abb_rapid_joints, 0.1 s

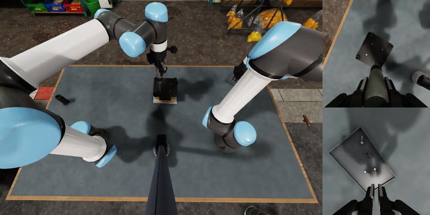R joints -34 15 118 128 87 -138, 530 -566 54, -6 9 -99, -97 -24 4, 8. L joints 37 0 95 96 90 -25, 371 15 315, 1 -2 -100, -88 -47 0, 36. Camera -99 1 842, 43 0 -90, 1 -100 0
T_ROB_R: MoveAbsJ [-34.4,15.2,118.4,127.7,87.5,-138.4], vmax, fine, tool0;
T_ROB_R: g_MoveTo 8.0;
T_ROB_L: MoveAbsJ [37.1,0.0,95.0,95.6,89.8,-24.9], vmax, fine, tool0;
T_ROB_L: g_MoveTo 35.6;

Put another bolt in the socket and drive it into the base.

T_ROB_R: MoveAbsJ [-34.5,15.1,119.9,132.9,89.4,-146.4], vmax, fine, tool0;
T_ROB_R: g_MoveTo 9.0;
T_ROB_L: MoveAbsJ [37.1,0.0,94.8,95.3,89.8,-25.0], vmax, fine, tool0;
T_ROB_L: g_MoveTo 26.6;
